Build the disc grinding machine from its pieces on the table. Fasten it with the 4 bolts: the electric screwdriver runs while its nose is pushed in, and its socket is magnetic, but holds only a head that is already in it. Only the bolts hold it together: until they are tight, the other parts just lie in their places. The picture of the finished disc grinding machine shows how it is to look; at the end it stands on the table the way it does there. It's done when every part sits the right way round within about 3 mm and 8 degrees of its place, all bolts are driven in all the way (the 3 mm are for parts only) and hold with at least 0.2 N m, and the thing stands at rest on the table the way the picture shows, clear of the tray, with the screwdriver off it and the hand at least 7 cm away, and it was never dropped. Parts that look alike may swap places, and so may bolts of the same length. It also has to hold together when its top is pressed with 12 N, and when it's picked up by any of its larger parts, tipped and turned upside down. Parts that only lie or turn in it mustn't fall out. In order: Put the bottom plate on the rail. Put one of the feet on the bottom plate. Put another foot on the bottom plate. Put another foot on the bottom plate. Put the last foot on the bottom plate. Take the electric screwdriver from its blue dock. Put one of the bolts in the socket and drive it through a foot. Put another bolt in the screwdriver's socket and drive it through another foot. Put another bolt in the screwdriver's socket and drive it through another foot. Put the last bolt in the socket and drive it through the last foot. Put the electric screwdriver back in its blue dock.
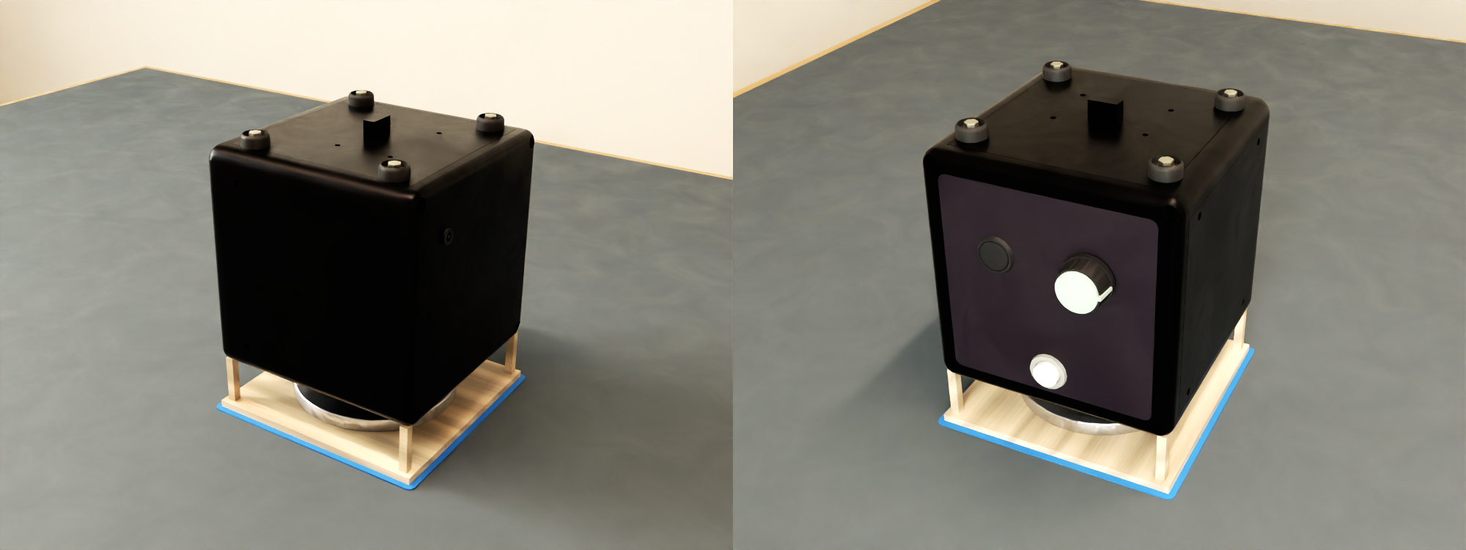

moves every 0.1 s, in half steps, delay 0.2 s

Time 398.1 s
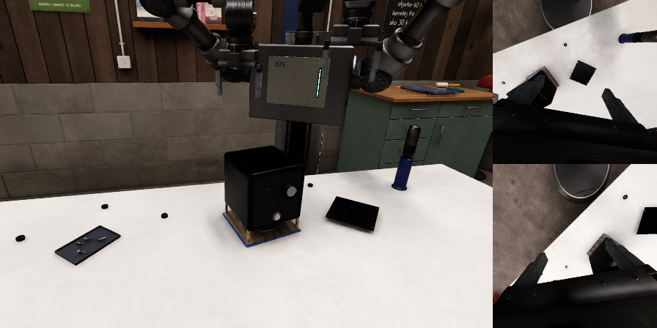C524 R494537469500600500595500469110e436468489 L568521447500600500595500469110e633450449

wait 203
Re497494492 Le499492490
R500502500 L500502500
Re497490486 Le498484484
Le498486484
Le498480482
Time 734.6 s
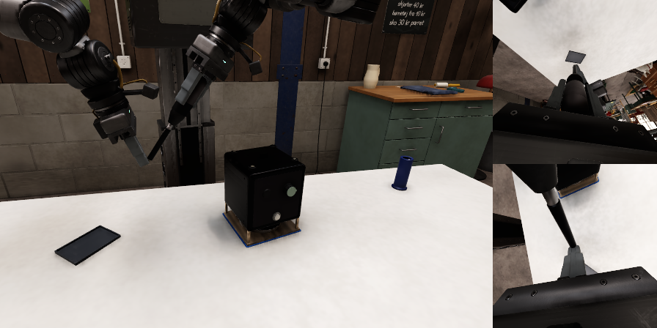C524 R445562394530594515532505406000e366483379 L468530400445582485473465410035e562475434

hold
hold
hold
hold
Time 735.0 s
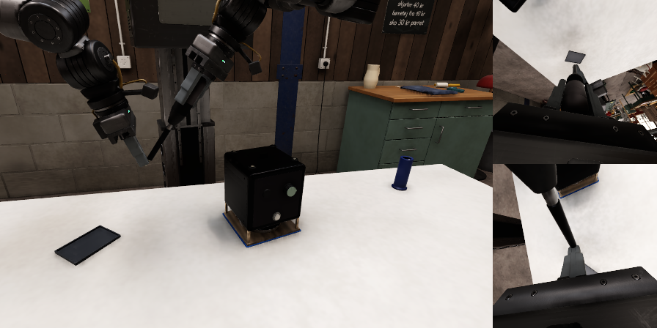C524 R445562394530594516532505406000e366483379 L468530400446582484473465410036e562475434

hold
hold
hold
hold
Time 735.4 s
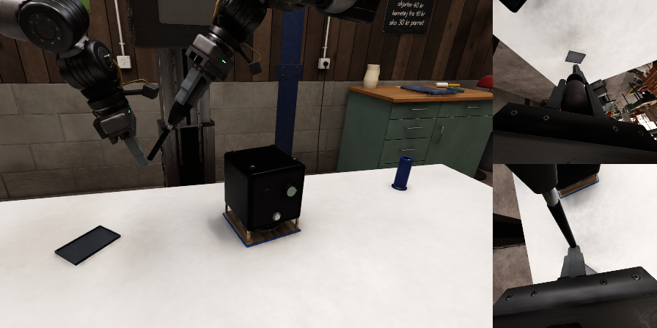C524 R445562394530594516533505406000e366483379 L468530400446582485473465410036e562475434

hold
hold
hold
hold
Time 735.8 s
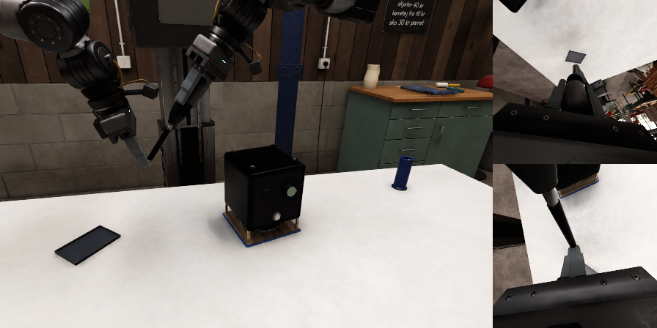C524 R445562394530594516533505406000e366483379 L468530400445582485473465410036e562475434

hold
hold
hold
hold
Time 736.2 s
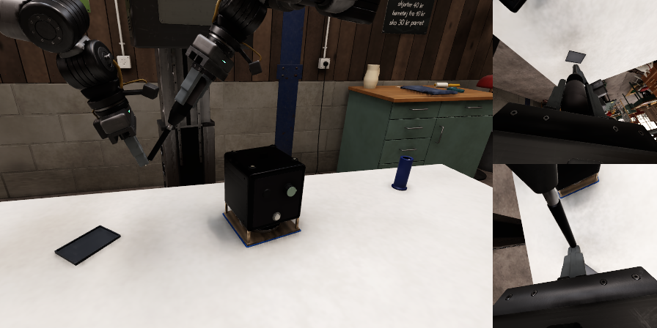C524 R445562394530594515532505406000e366483379 L468530400445582484473465410036e562475434

hold
hold
hold
hold
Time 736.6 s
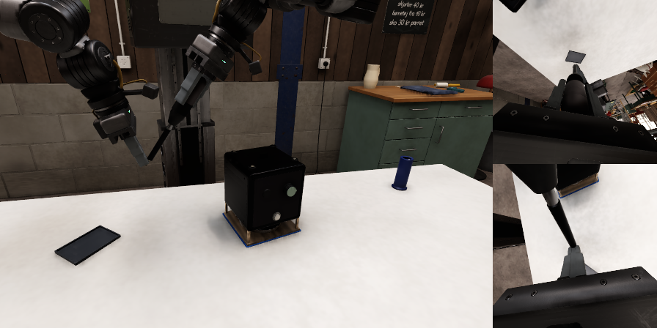C524 R445562394529594516532505406000e366483378 L468530400446582484473465410036e562475434

hold
hold
hold
hold
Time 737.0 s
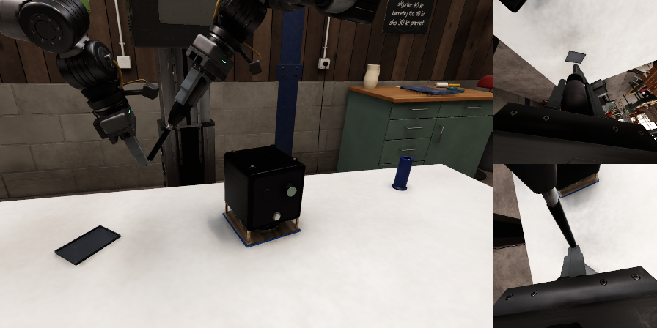C524 R445562394529594516533505406000e366483378 L468530400445582485473465410036e562475434

hold
hold
hold
hold
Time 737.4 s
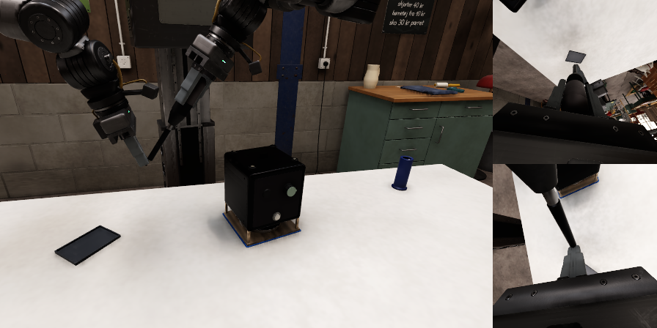C524 R445562394530594516532505406000e366483379 L468530400446582485473465410036e562475434

hold
hold
hold
hold
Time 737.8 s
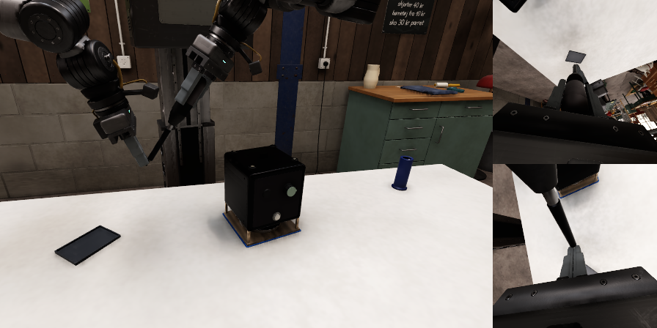C524 R445562394530594515532505406000e366483379 L468530400445582485473465410036e562475434

hold
hold
hold
hold
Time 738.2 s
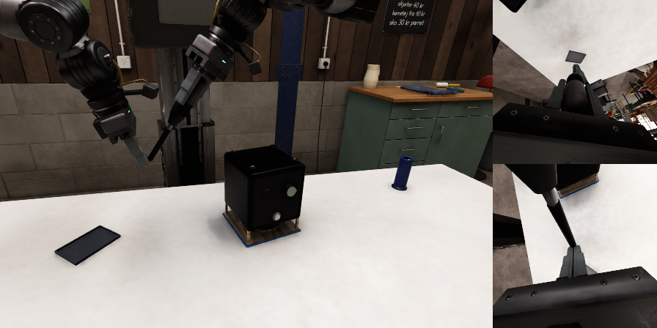C524 R445562394530594516532505406000e366483379 L468530400445582485473465410036e562475434

hold
R500500502500500500514
hold
L500498500498498500500
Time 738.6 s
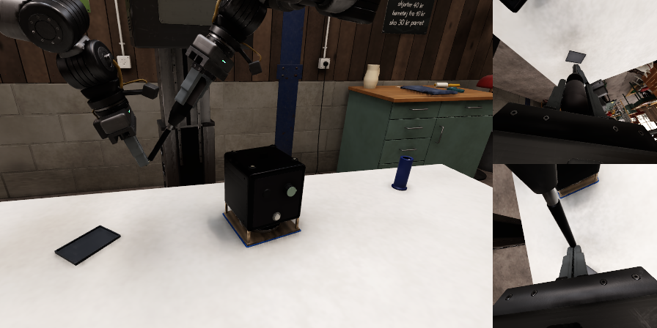C524 R445562394530594515532505406001e366483379 L468530400445582485472465410036e562475434

hold
R500500500
R498494498 L506492503
R494482497500500500525 L515482505
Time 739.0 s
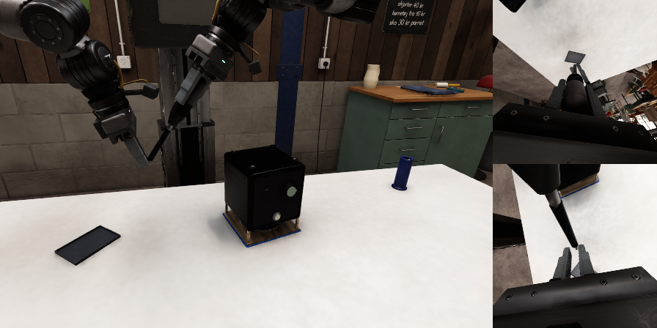C524 R445562394530594516532505406015e366483379 L468530400446582484473465410036e562475434

R483464492 L530466515497510492500
R470450487 L545450527494522479500
R458440480 L559446542491530471500
R447436477 L572452553488532467500e521396508
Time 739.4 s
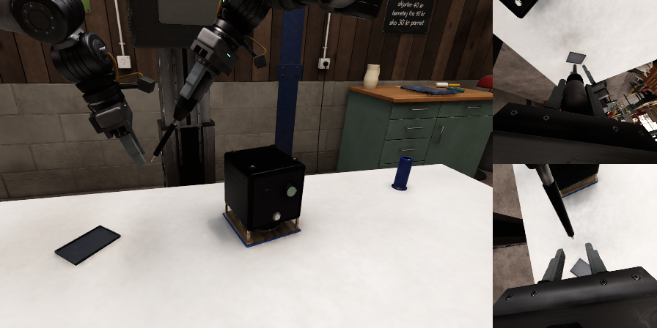C524 R443558393530594516532506406040e364481379 L471526402448584485469465412036e564473435

R454444479 L581464560491532469500e532398521
R468460485 L587470561493532473500e535394530
R483480496 L593480565497530474500e536410536
L593478565497530474500e534414541
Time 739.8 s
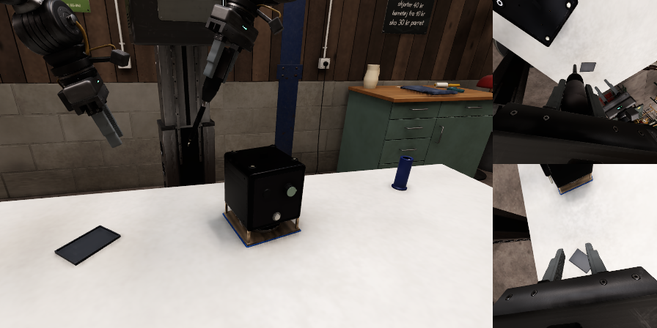C524 R434547389530594515532505406040e355471381 L485518412463592488444468423036e568454436

L592488569499532472500e526420539
R498502500 L590492571499536470500
L583496566501540468500e505430528
L571506563504544465500e481434512
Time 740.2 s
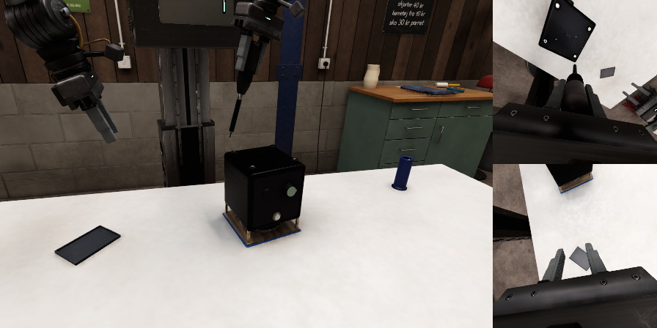C524 R433545388530594516533506406040e353471382 L502515425478597493425479437036e575438443

L551510545505538469500e466444500
L527514527504526479500e467468491
L511512511503514490500
hold
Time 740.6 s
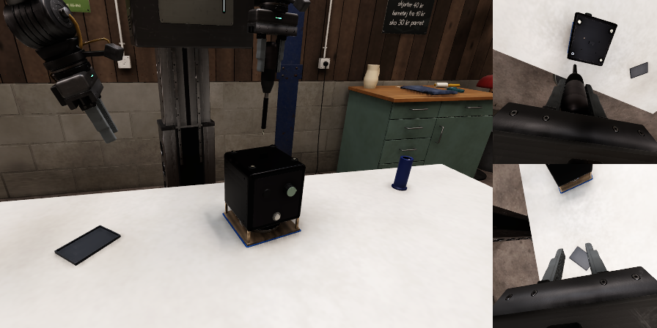C524 R433545388530594516533505406040e353470382 L515517435498600498409497459036e573426446

hold
hold
hold
hold
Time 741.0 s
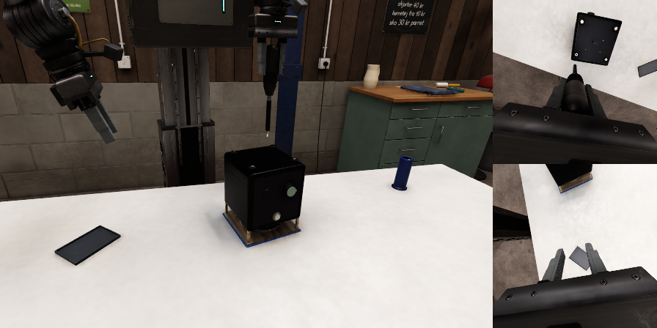C524 R433545388530594516532505406040e353470382 L515518436500600499407500463036e571425445

hold
hold
hold
hold
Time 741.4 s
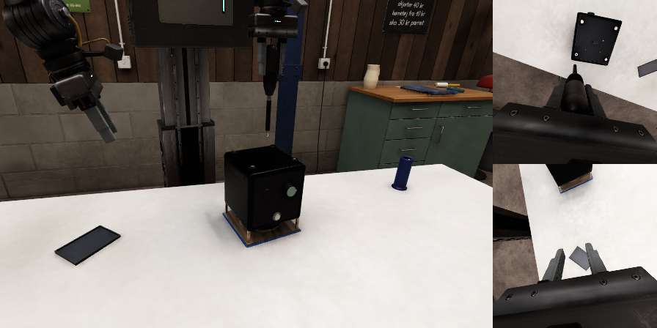C524 R433545388530594516533505406040e353470382 L515518436500600499407500463036e571425445

hold
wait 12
L503498494
L508500483
L515502470
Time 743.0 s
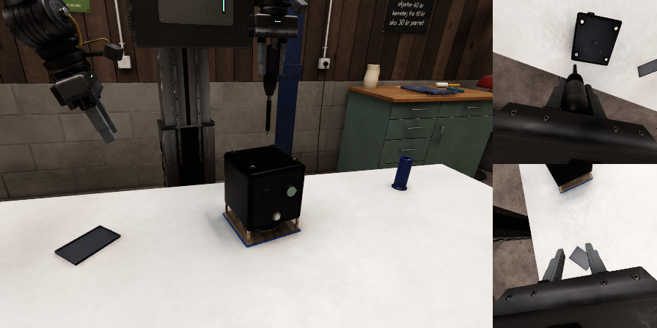C524 R433545388530594516532505406040e353470382 L515518436500600499407500463035e571425445

L520502462
L517506466
L510512481
L501514494
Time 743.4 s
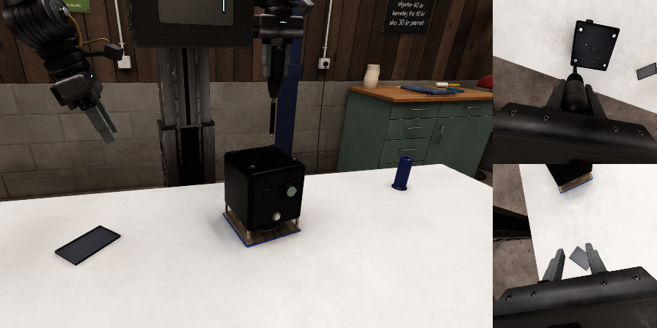C524 R433545388530594516532505406040e353470382 L518519430500600499407500463035e572426446

L498510500e496502496
L498506502
L500504502
L500502502
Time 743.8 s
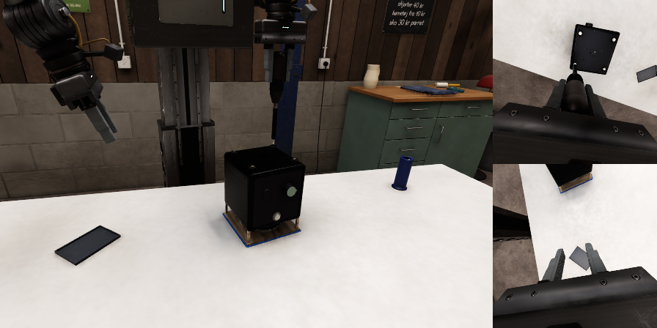C524 R433545388530594516532505406040e353470382 L519521428500600499407500463035e573429445

hold
hold
hold
hold
hold
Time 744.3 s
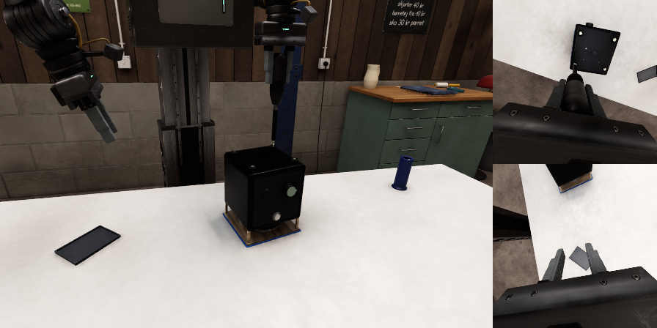C524 R433545388530594516533505406040e353470382 L519522429500600499407500463035e573429445

hold
L500498500
hold
hold
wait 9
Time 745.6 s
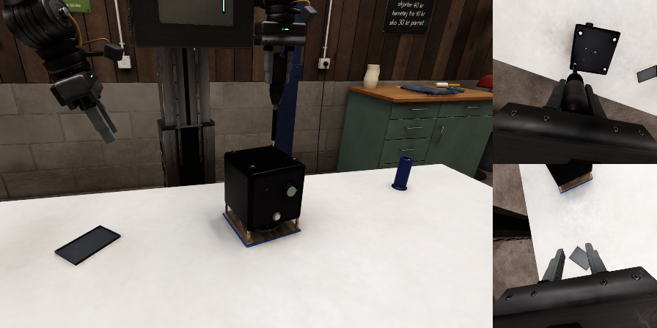C524 R433545388530594516533505406040e353470382 L519522428500600499407500463035e573429445

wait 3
L500500500
L500502500
L500504502
L500504502
hold
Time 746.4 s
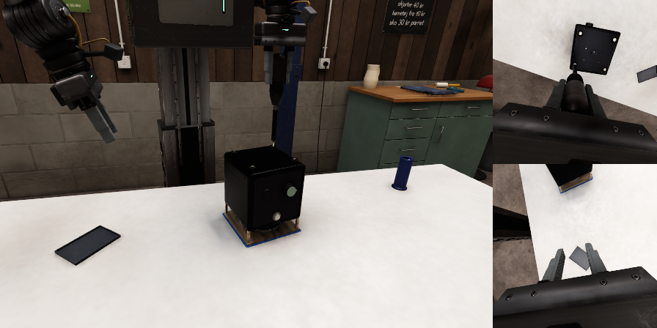C524 R433545388530594516533505406040e353470382 L519523428500600499407500463035e573429445

L498500500
L498500500
L498502500
L500504500
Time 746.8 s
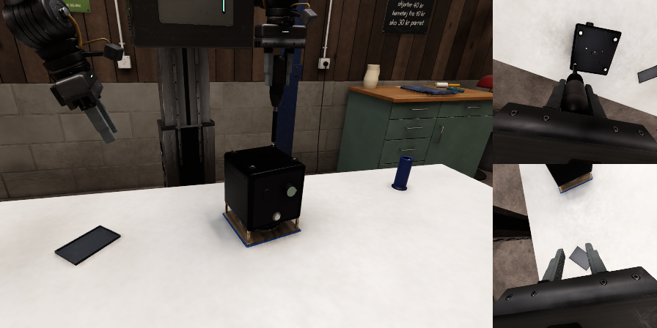C524 R433545388530594516532505406040e353470382 L519523429500600499407500463035e573430444

L500504500
L500504500
L500502500
L500502500
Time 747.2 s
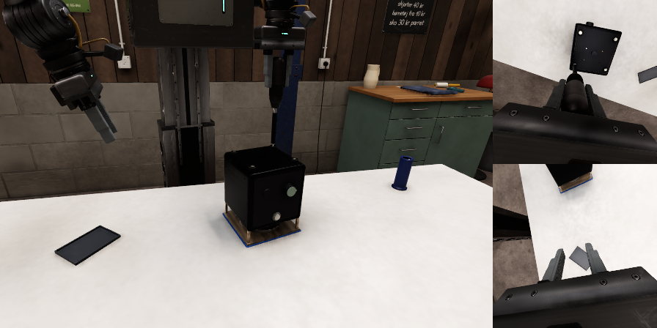C524 R433545388530594516533505406040e353470382 L519525428500600499407500463035e572431444

L500502500
L500504500
L500504502
L500506502
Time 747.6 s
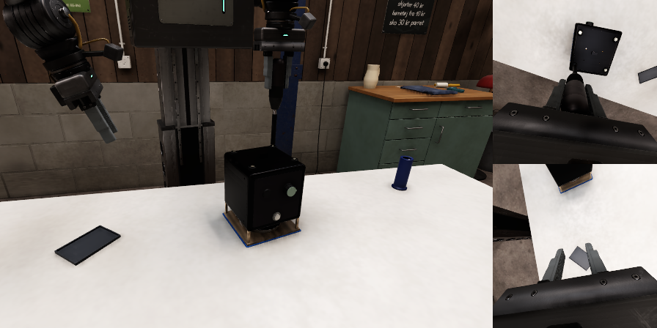C524 R433545388530594516533505406040e353470382 L519525428500600499407500463035e573431444

L500508500
hold
L500496500
hold
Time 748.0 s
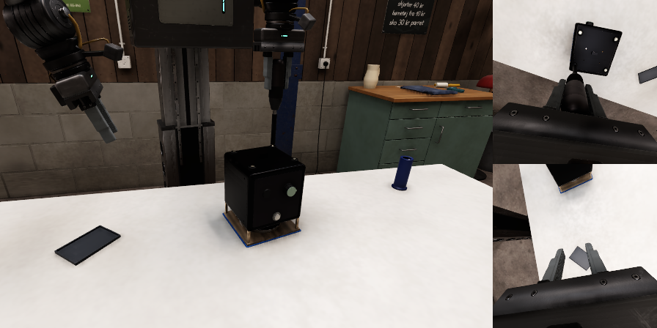C524 R433545388530594516532505406040e353470382 L519526428500600499407500463035e572432443

hold
hold
hold
hold
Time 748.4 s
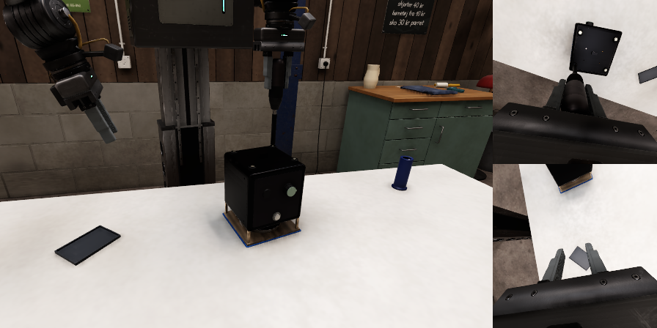C524 R433545388530594516532505406040e353470382 L519525428500600499407500463035e572431444

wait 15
L500502500
L500506500
hold
L502506500
L502506500
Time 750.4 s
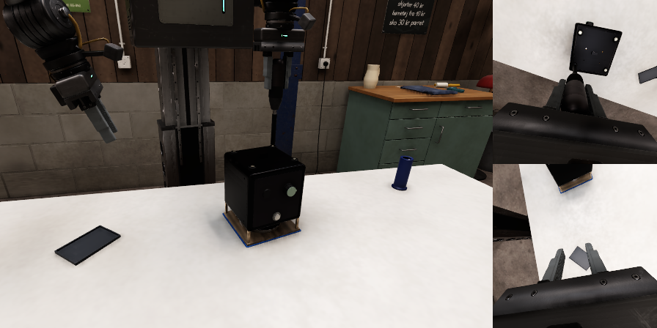C524 R433545388530594516533505406040e353470382 L519526428500600499407500463035e572432443

L502508500
hold
hold
L500508500
